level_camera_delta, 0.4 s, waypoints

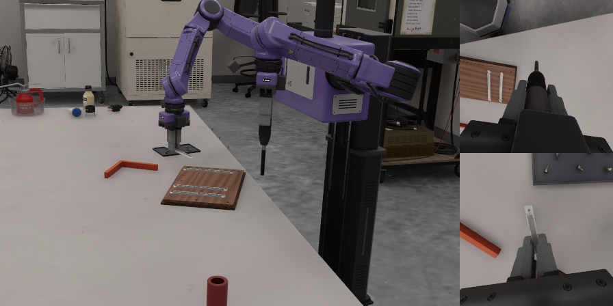R -167 607 2029, 0 100 1, 78 0 62, 9. L 104 381 1550, 0 100 -1, -11 -1 -99, 32. Base. Camera 667, 1 29 96, 100 -4 0

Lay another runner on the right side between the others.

R569499384499437499491 L500499500500500500490 B500500500
